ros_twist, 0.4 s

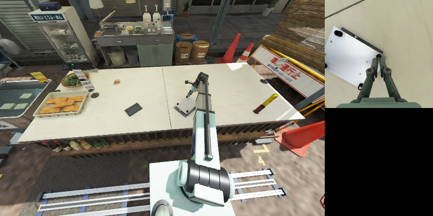R 760 -170 84, 10 29 -95, 94 -34 0, 6. Base. Head -5 52. Camera 29 163 852, 61 -6 -79, -9 -100 0

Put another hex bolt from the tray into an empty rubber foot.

twist: {linear: {x: 0.000, y: 0.003, z: -0.012}, angular: {x: -0.02, y: 0.00, z: 0.00}}
gripper: {position: 0.000}
cmd_vel: {linear: {x: 0.000, y: 0.000}, angular: {z: 0.000}}
head: {pan: 0.00, tilt: 0.00}
